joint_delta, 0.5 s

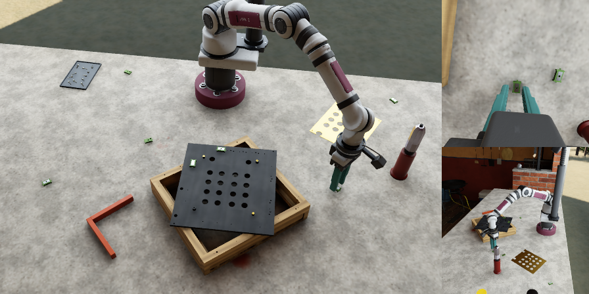R joints -46 61 64 -18 64 157, 359 377 27, -1 0 -100, -78 62 1, 24. Camera 1135 169 966, -67 -10 -73, -15 99 0

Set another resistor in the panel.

R498508500503490505503
